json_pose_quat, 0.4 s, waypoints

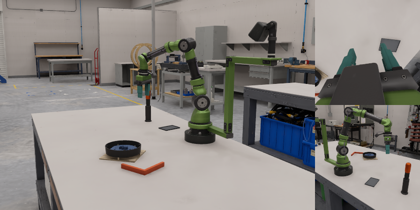R 203 -328 222, -2 -10 -99, -85 -53 7, 62. Camera 932 1552 513, -39 -90 -17, -92 40 0
{"arm": {"position": [0.203, -0.328, 0.222], "rotation": [0.049, 0.874, -0.483, 0.016], "gripper": 0.062}}

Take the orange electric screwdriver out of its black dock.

{"arm": {"position": [0.137, -0.448, 0.254], "rotation": [0.063, 0.727, -0.683, 0.037]}}
